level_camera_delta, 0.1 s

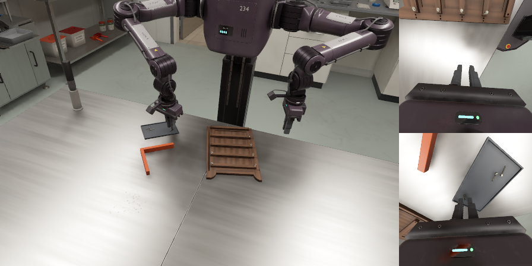R -90 698 972, 9 98 15, -81 -2 59, 10. L 363 629 878, 0 100 0, 7 0 100, 16. Base. Camera 1490, 3 60 80, 100 -4 0

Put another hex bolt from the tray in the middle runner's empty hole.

R497511494500500499500 L500500500 B500500500
